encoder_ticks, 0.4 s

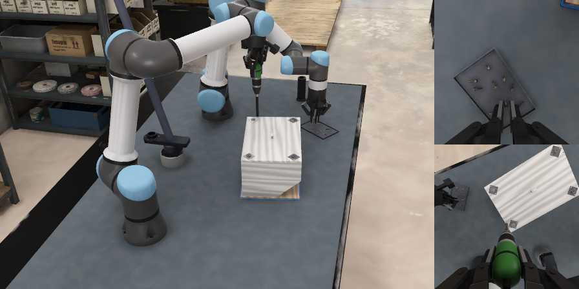R joints 53 15 71 86 90 73, 317 141 361, 1 0 -100, -34 -94 0, 35. L joints -11 11 126 134 89 -83, 515 371 51, -4 -1 -100, -95 -32 4, 9. Camera 736 -1582 1143, -28 80 -53, 95 29 -6
2650,2221,2852,3026,3074,2878,35,1921,2170,3481,3576,3066,1109,9

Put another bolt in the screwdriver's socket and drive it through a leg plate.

2649,2220,2862,3035,3073,2877,25,1921,2170,3481,3576,3065,1108,10
